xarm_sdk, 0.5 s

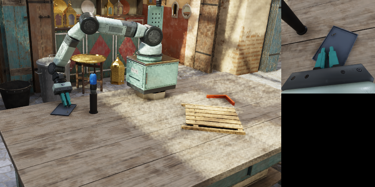R -44 -537 22, 71 -1 -71, -1 -100 1, 13. Camera 1391 -1048 645, -77 54 -35, 56 83 4
arm.set_servo_cartesian([-43.5, -536.9, 22.3, 179.6, -44.9, -0.3])
arm.set_gripper_position(114)

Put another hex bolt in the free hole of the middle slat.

arm.set_servo_cartesian([-47.1, -537.3, 39.2, 179.8, -47.3, -0.4])
arm.set_gripper_position(115)
